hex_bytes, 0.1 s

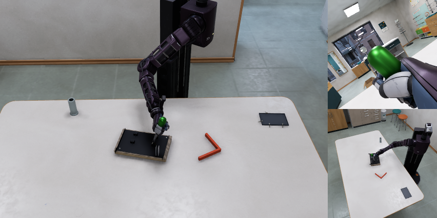R 32 1135 1125, 74 22 -63, -62 -12 -77, 0, tips 30 54 86, 17 31 58, 4 29 58, -8 26 54, -18 25 52. Base. Camera 1328, 0 66 75, 100 -1 0

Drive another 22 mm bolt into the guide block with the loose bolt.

800800800800800800FFF800800800800800800800800800800800800800800800800800800
